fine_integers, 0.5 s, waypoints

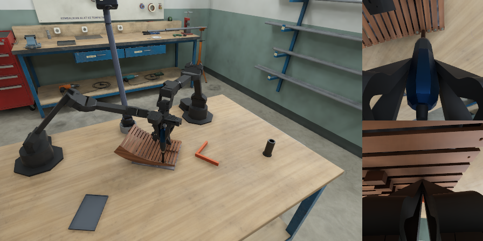R 282 140 48, 37 45 -82, -77 63 0, 0. L 386 51 189, 13 -17 -98, 80 60 0, 27. Camera 1048 -253 751, -72 43 -54, 49 87 4
28200,13973,4791,-10962,23144,3463,0,38584,5146,18932,13222,26360,-1365,2735

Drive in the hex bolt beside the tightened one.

28211,13984,4804,-10962,23144,3463,0,38843,5306,20184,13176,26420,-1343,2238
